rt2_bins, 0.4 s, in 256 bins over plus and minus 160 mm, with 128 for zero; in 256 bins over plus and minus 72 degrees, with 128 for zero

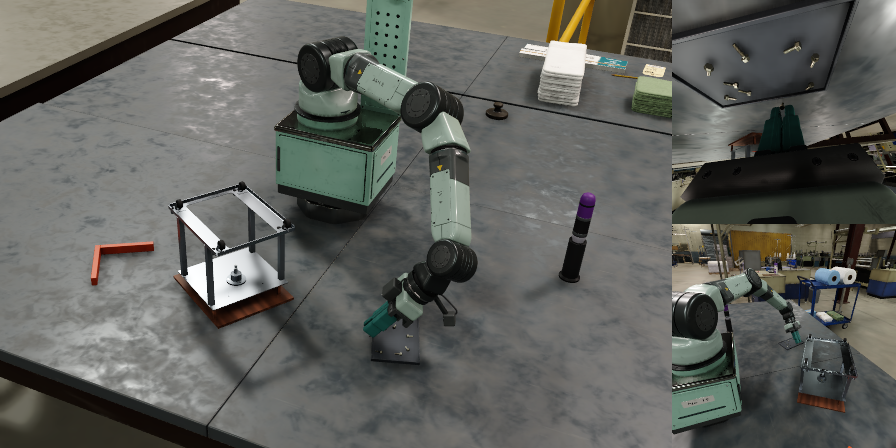R 471 281 37, 19 -59 -78, 95 31 0, 6. Camera 1627 649 1026, -79 -31 -53, -39 92 4

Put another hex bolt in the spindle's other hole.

0 128 128 132 128 128 128 237
